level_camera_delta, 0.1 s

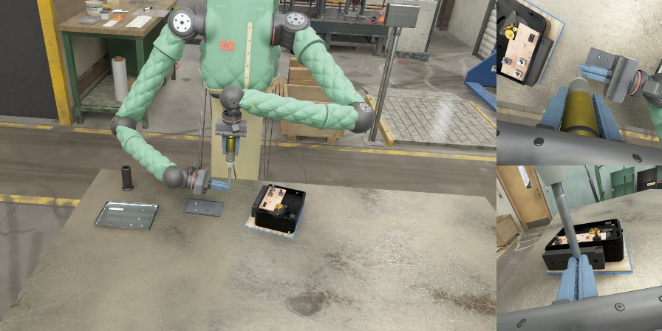R -31 932 1394, 99 13 -5, -5 0 -100, 2. L -23 771 1393, 0 100 0, -100 0 5, 34. Base. Camera 1041, 3 51 86, 100 -5 0

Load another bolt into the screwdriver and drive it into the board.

R500498500499500499514 L500503500500500500467
